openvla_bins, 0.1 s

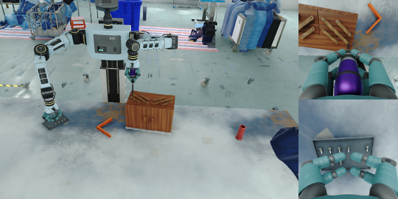R -646 142 1620, -2 84 54, -70 37 -61, 10, tips 19 -13 109, 19 13 109, -19 12 110, -19 -13 109. L -106 -140 1539, -4 83 56, -100 -4 -2, 9, tips 18 13 130, 19 -13 130, -19 -6 129, -19 6 130. Base. Camera 1832, 5 -83 -56

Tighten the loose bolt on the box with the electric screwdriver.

128 128 128 128 128 128 23 128 128 128 128 128 128 128 128 128 128 128 128 128 129 129 128 128 128 0 128 128 128 128 128 128 128 128 128 128 128 128 128 128 128
